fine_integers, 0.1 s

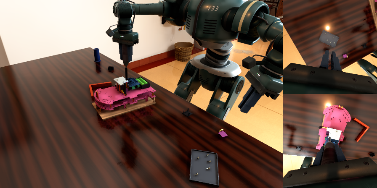R 485 -117 253, 1 0 -100, 34 -94 0, 31. L 445 446 259, 26 -22 -94, -64 -76 0, 9. Base. Camera 1031 685 634, -53 -67 -51, -78 62 0
48465,-11733,25301,-30911,-5473,-91,3139,44505,44610,25913,27997,-10208,4861,926,0,0,0

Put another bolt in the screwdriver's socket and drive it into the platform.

48476,-11735,25202,-30907,-5471,-84,24,44524,44607,25920,27998,-10209,4862,963,-7,-22,0
